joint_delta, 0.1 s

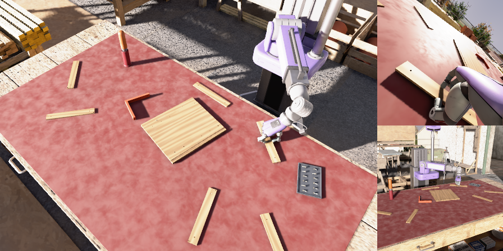R joints -37 89 65 -34 -81 80, 576 275 1, -2 2 -100, 77 -64 -3, 9, tips 17 26 105, 18 68 105, 7 33 70, -8 29 64, -17 31 57. Torso joints 480. Base. Camera 1408 528 1092, -47 -42 -77, -66 75 0

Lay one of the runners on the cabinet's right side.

R500503499500497499491t500504499i501494498m500500500r500500499l500500501
